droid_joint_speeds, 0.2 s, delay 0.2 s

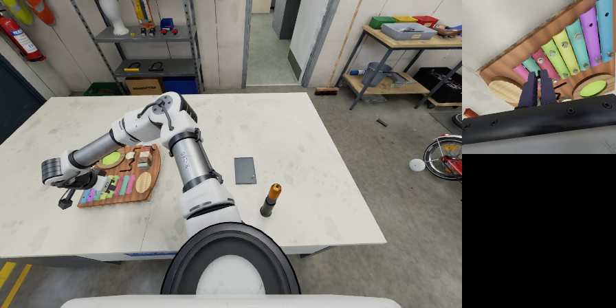R joints -17 97 -111 95 -100 73 -53, 556 474 83, 28 3 -96, 20 98 9, 8. Torso joints 670. Base. Head 0 52. Camera 245 0 694, 62 0 -79, 0 -100 0

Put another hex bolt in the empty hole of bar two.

[-0.69, -0.10, -0.12, -0.76, -0.06, 0.19, -0.35, 0.87, 0.000, 0.000, 0.000, 0.00, 0.00, 0.00]
